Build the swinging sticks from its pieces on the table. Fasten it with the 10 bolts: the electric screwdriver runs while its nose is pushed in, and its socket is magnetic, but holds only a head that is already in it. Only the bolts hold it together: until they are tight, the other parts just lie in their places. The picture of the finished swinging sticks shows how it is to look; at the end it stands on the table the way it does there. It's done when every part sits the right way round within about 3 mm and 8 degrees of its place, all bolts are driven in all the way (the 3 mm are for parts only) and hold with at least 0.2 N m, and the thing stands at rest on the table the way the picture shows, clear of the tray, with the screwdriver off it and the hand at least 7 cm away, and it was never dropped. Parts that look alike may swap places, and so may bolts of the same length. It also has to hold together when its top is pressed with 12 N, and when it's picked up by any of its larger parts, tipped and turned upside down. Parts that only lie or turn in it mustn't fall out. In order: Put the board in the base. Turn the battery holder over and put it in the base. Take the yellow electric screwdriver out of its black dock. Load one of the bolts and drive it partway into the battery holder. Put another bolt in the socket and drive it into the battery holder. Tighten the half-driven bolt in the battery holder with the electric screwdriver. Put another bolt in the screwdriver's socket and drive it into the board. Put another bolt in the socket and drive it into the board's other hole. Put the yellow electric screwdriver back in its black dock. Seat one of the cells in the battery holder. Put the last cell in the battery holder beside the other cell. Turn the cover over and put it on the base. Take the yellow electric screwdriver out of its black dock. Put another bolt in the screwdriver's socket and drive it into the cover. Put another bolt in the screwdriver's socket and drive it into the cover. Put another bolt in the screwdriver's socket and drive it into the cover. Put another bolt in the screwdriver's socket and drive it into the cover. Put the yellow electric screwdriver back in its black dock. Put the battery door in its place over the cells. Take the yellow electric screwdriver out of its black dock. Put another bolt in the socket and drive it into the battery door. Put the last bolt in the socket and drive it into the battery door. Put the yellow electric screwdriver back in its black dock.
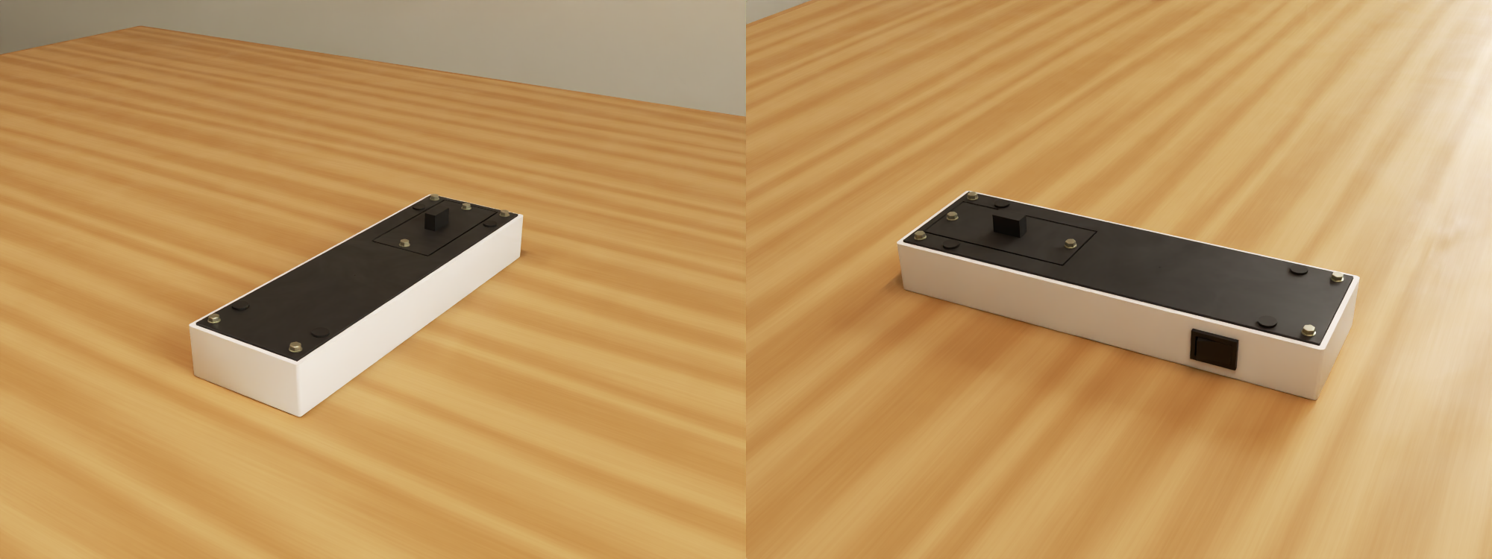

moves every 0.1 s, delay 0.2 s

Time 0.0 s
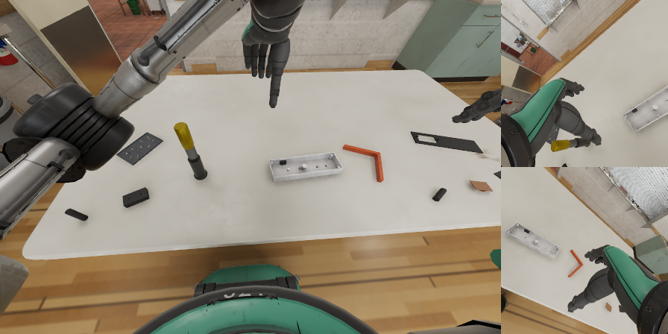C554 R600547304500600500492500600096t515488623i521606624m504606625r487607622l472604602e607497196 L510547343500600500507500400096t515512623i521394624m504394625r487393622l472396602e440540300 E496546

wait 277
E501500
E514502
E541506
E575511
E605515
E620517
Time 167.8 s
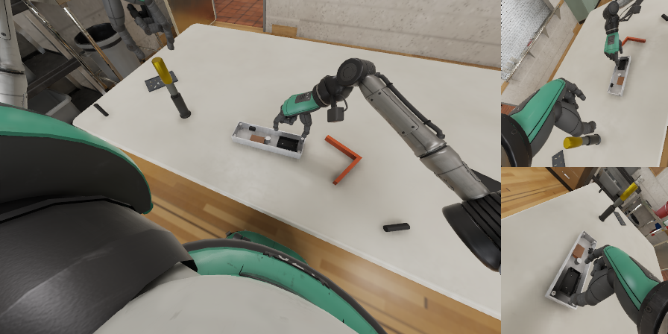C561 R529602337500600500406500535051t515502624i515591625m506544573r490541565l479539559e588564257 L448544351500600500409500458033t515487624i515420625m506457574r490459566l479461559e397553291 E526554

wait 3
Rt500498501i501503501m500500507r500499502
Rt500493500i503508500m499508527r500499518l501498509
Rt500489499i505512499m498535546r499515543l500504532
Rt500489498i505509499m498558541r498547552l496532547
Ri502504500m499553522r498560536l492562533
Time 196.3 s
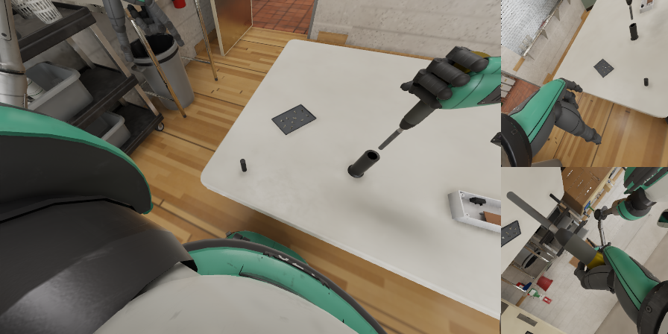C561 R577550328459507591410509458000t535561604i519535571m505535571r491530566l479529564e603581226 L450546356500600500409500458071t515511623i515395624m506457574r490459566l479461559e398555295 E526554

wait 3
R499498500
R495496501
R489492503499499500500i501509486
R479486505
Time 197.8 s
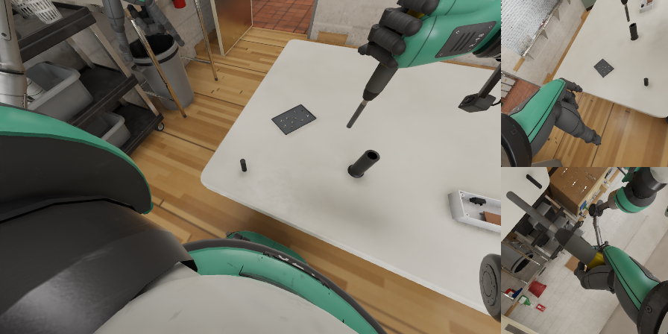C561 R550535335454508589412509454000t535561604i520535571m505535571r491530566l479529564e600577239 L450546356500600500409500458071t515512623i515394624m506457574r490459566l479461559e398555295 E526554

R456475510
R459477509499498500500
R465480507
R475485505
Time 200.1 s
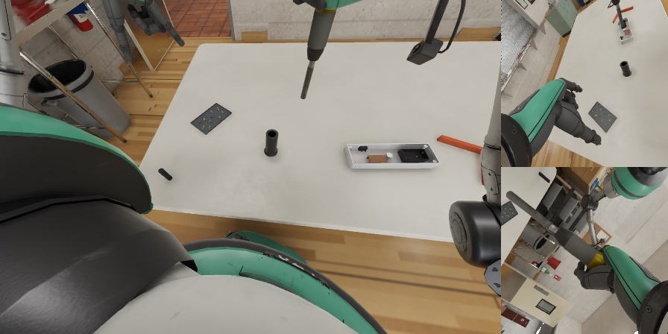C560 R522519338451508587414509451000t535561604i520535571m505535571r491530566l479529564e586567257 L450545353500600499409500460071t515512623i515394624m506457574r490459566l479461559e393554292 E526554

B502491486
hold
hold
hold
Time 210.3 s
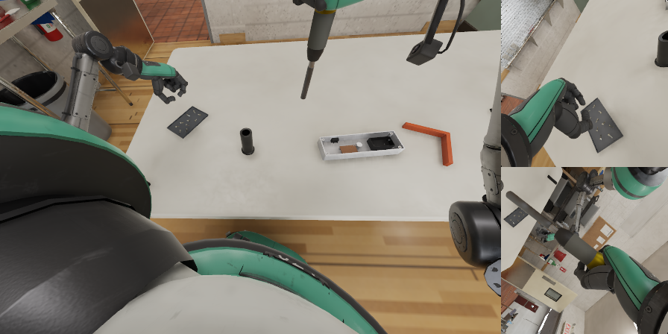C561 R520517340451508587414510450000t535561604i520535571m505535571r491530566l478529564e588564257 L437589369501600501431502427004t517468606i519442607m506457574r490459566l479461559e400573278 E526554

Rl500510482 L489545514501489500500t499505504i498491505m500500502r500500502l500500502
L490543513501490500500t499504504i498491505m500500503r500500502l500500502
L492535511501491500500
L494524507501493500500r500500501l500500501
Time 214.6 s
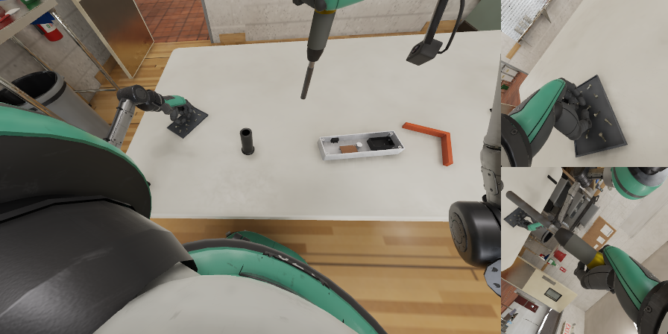C561 R520517340451508587414510450000t535561604i520535571m505535571r491530566l479529564e588565257 L431621378502600503450504413002t517466606i518441608m506457574r490460566l479461560e408581273 E526554

hold
Rr498510487
hold
Rl499509482
hold
L500501500
Rm500508485 L500502500
L500502499
Rr499511487 L500502499
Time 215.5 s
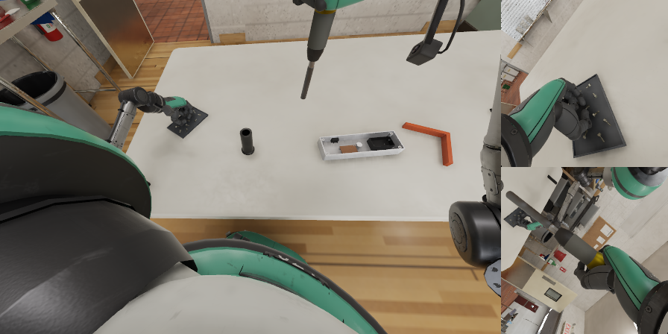C561 R520517340451508587414510450000t535561604i520535571m505535571r491530566l478529564e588565257 L431622378502600504450504413002t517466606i518441608m506457574r490460566l479461560e408581273 E526554

L500502499
Rm499508485 L500502500
Rl500510482 L500499500t501500500
hold
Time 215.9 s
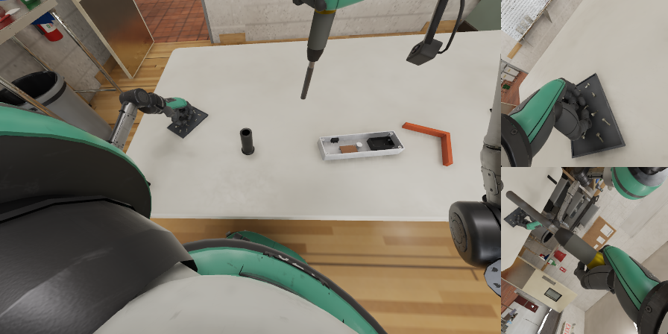C561 R520517340451508587414510450000t535561604i520535571m506535571r491530566l478529564e588565257 L431623378502600504450504413002t517465606i518441608m506457574r490460566l479461560e408582273 E526554

hold
hold
hold
hold
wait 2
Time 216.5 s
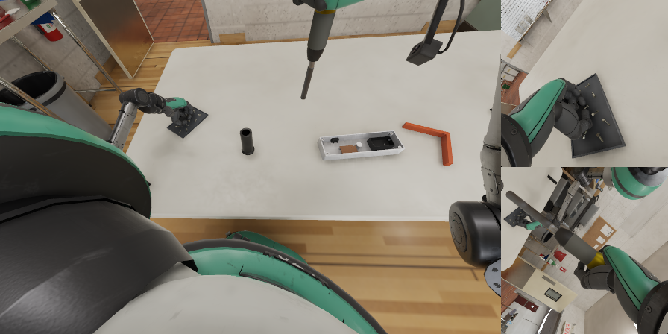C561 R520517340451508587414510450000t535561604i520535571m506535571r491530566l479529564e588565257 L431622378502600504450504413002t518465606i518441608m506457574r490460566l479461560e408581273 E526554

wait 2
Lt500499500i500502500
Lt500495500i501505500
Rm498508485
Li501505500
Li500504500
Lt500498500
Rm499508485 Lt500501499i500501499
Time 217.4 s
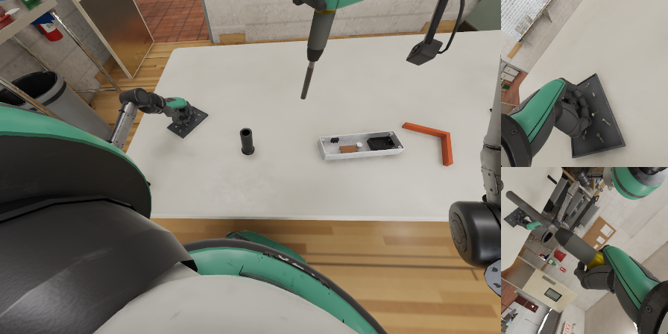C561 R520517340451508587414510450000t535561604i520535571m505535571r491530566l479529564e588565257 L431622378502600504450504413000t518461606i519446608m506457574r490460566l479461560e408581273 E526554

Lt500500499i500501499m500500499r500500499l500500499
Lt500498499i500503499m500500498r500500498l500500498
Li500502499m500500497
Lr500500498l500499498
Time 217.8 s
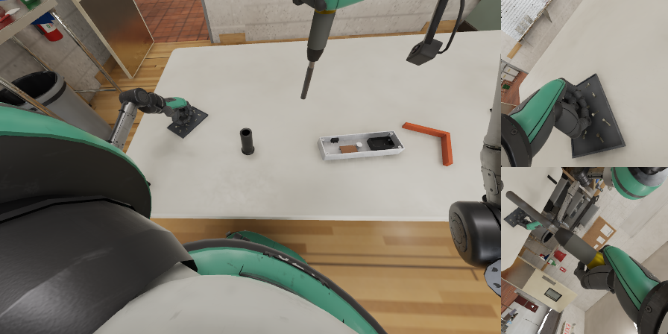C561 R520517340451508587414510450000t535561604i520535571m505535571r491530566l479529564e588565257 L431622378502600504450504413000t518462606i519448608m506457574r490460566l479461559e408581273 E526554

Lt500498499
hold
hold
L500497500m500500499
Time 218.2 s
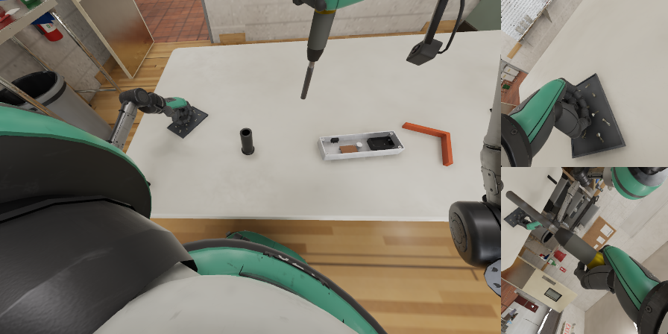C561 R520517340451508587414510450000t535561604i520535571m505535571r491530566l479529564e588565257 L431622378502600504450504413000t518462607i519448608m507457571r490460563l479460557e408581273 E526554

L500493500
L500489500
L500487499
L500489499
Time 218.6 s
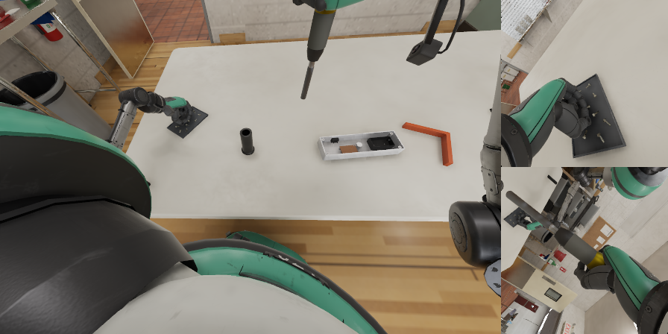C561 R520517340451508587414510450000t535561604i520535571m505535571r491530566l479529564e588565257 L431621378502600504450504413000t518461607i519448608m507457570r490460563l479460557e408581273 E526554

L499492499
Rm500508485 L499496500
hold
hold
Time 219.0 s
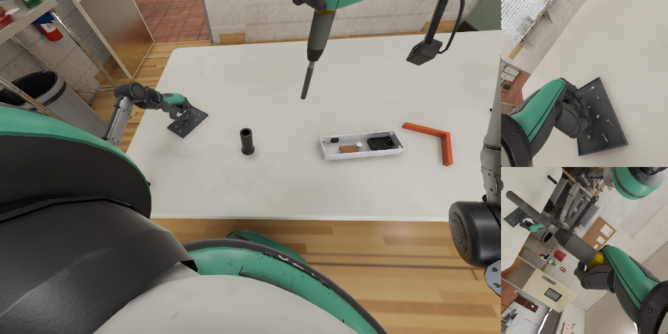C561 R520517340451508587414510450000t535561604i520535571m505535571r491530566l479529564e588565257 L431618377502600504450504413000t518461607i519448608m507457570r490460563l479460557e407580273 E526554

hold
hold
Rm499508485 Li500501500
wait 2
Lt500498499
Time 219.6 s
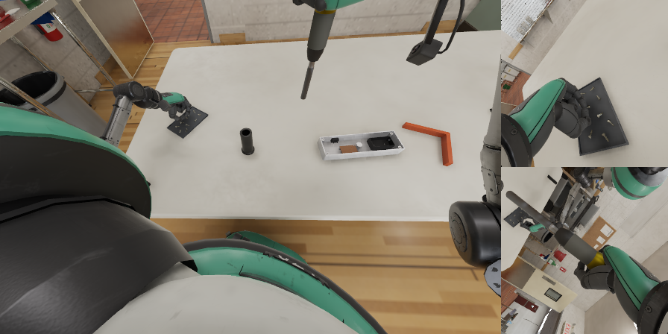C561 R520517340451508587414510450000t535561604i520535571m506535571r491530566l479529564e588565257 L431617378502600504450504413000t518461607i519448608m507457570r490460563l479460557e407580274 E526554

hold
hold
Li500502499
Rr498510487
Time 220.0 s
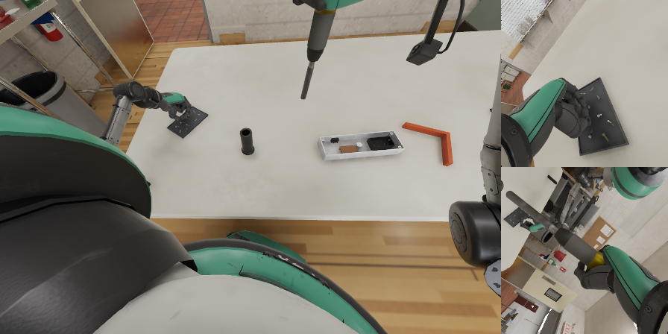C561 R520517340451508587414510450000t535561604i520535571m506535571r491530566l479529564e588565257 L431617378502600504450504413000t518461606i519448608m507457570r490460563l479460557e407580274 E526554

hold
hold
hold
Rm498508485
hold
hold
Rl499509482
hold
hold
Rm499508485
hold
hold
hold
hold
Rr499511487l500510482
hold
hold
hold
Rm500508485
hold
hold
hold
hold
hold
Rm499508485
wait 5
R500497499 L501498499
R499493497 L502495499500501499500
R498486494m498508485 L505490497499501497500
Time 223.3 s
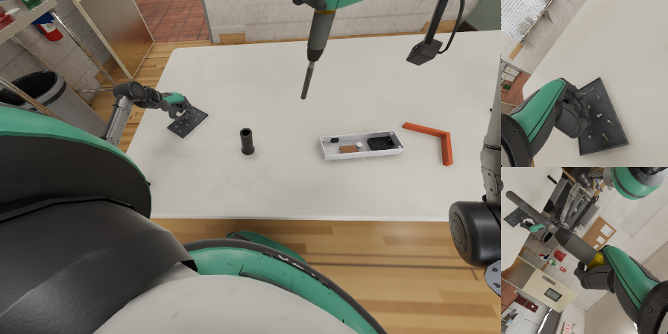C561 R520517340451508587414510450000t535561604i520535571m506535571r491530566l479529564e588565257 L431617378502600504450504413000t518461606i519448608m507457570r490460563l479460557e407580274 E526554

R497479492e505488505 L510485493498501494500
R496471489e509481506 L518481488496501490500
R495465487e513474507 L525481483495501486500
R495464487 L530480481494502483500
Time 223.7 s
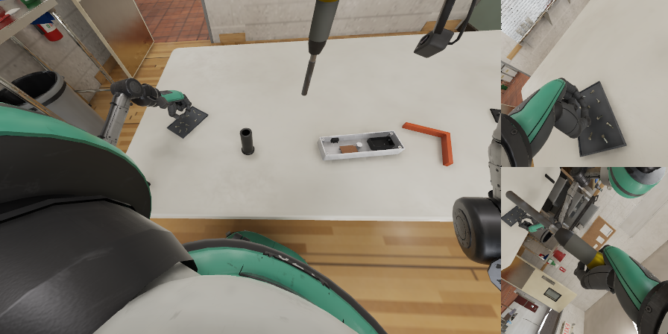C561 R520513339451508587414510450000t535561604i520535571m505535571r491530566l479529564e589562258 L432614377504600503450505414000t518461606i519448608m507457570r490460563l479460557e406580273 E526554

R495468488499501500500 L533481480493502482500
R497474491 L533481480493502482500
R498482493m499508485 L533483480492502482500
R499490496500500500500 L533483479492502482500
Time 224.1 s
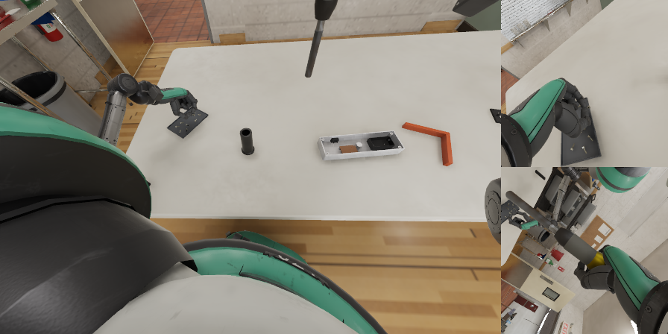C561 R518500334451508587414510450000t535561604i520535571m505535571r491530566l479529564e592553261 L443607370524597496449508414000t517461606i519448608m507457570r490460563l479460557e409583272 E526554

L534482479492502482500
L533483479491502482500
R500499499 L533483480491502482500
L533482480491503482500
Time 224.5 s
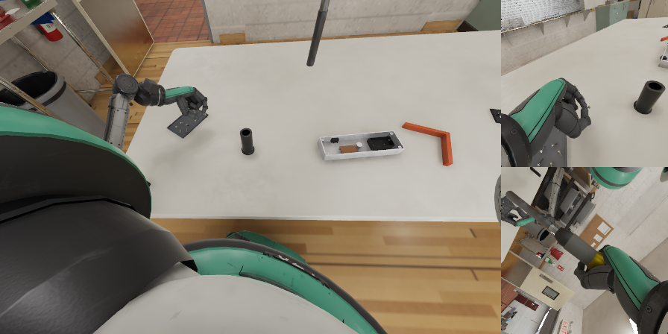C561 R517494332452508587413509451000t535561604i520535571m505535571r491530566l479529564e592550262 L459598360549586483450512414000t517461606i519448608m507457570r490460563l479460557e413586269 E526554

L533482480491502482500
L533483479490502483500
Rm500508485 L533484479490502483500
Rl499510483 L533483479490502483500
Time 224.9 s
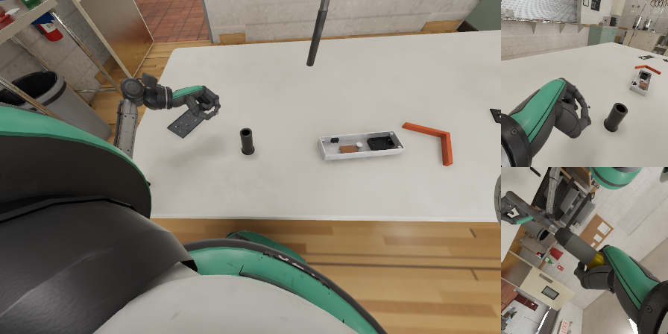C561 R517494332452508587413509451000t535561604i520535571m505535571r491530566l479529564e592550262 L473590351567568472450513414000t517461606i519448608m507457570r490460563l479460557e419590266 E526554

L534483479489502483500
L534483479489502483500
L535484480489502484500
Rr498510487 L535485480489502484500e512505487
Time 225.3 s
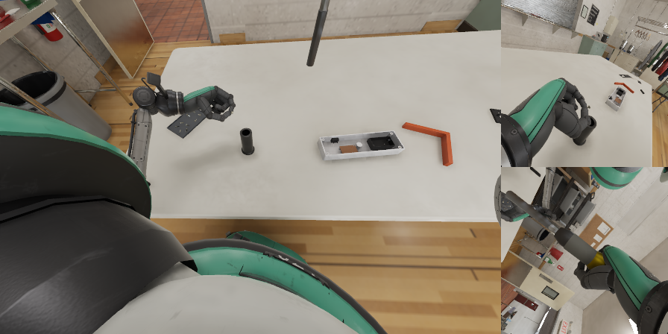C561 R517494332452508587413509451000t535561604i520535571m506535571r491530566l478529564e592550262 L487583342580546461451512414000t517461606i519448608m507457570r490460563l479460557e426594262 E526554

L535485479489502484500e507503487
L534486479488502484500e500500487
Rm499508485 L534485479488502484500e497498488
L535485479488502485500e499499489
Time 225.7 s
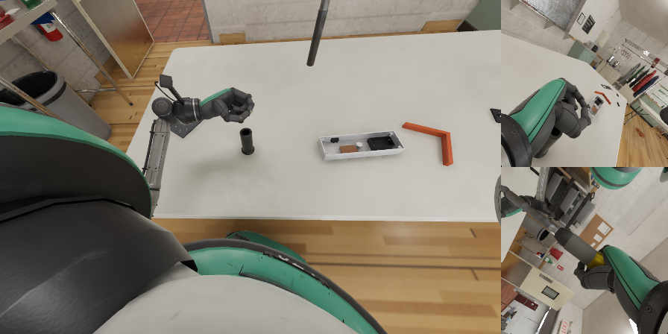C561 R517494332452508587413509451000t535561604i520535571m506535571r491530566l478529564e592550262 L501576334586521454451509413000t518461606i519448608m507457570r490460563l479460557e431596257 E526554

L535485478488502485500e501500489
L533485479488502486500e504501490
Rl500510482 L530487481489501488500e501500493
L524489485491501490500e500500495
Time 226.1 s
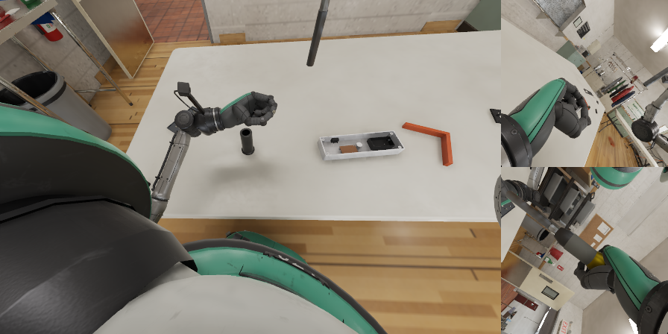C561 R517494332452508587413509451000t535561604i520535571m506535571r491530566l478529564e592550262 L516569325586494450450505414000t518461606i519449608m507457570r490460563l479460557e431596252 E526554

L516493489494501493500
L508496494496500496500
hold
hold
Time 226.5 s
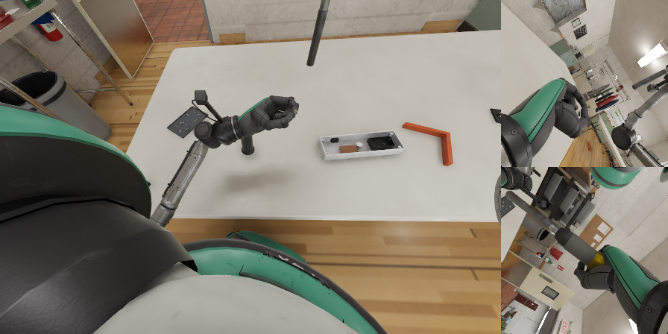C561 R517494332452508587413509451000t535561604i520535571m506535571r491530566l479529564e592550262 L525564318583476450448501414000t518461606i519449608m507457570r490460563l479460557e432596250 E526554

Ri501508485
hold
hold
Rm498508485
hold
hold
Rr499511488
hold
Ri500509486
Rm499508485
Rl499509482
hold
hold
hold
hold
hold
hold
Rm500508485
hold
hold
Rl500510482
hold
Rr498510487
hold
hold
Rm499508485
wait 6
R499502500
R499508500499499499500
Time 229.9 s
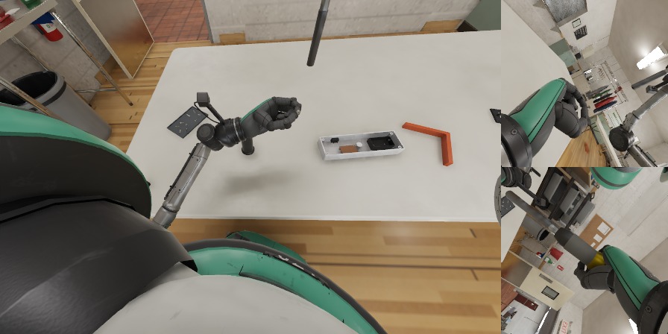C561 R517494332452508587413509451000t535561604i520535571m506535571r491530566l479529564e592550262 L526563318583474451449500414000t518461606i519449608m507457570r490460563l479460557e432596249 E526554

R499518499499497499500
R499527499500495500500
R499535500500495500500m498508485
R499538500499495500500
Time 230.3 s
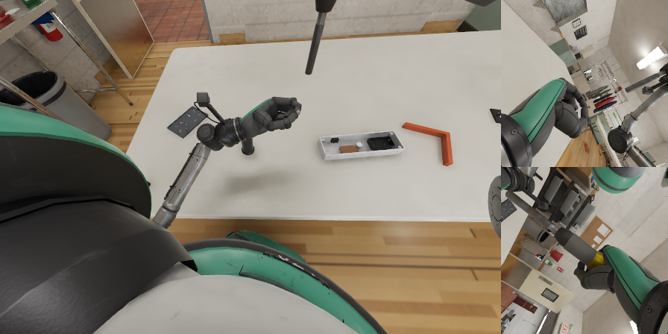C561 R517499332449508586415510449000t535561604i520535571m506535571r491530566l479529564e592552261 L526563318583474451449500414000t518461606i519449608m507457570r490460563l479460557e432596249 E526554

R499534499499495500500
R499527499
R499517500499498499500
R500509500499499499500m499508485
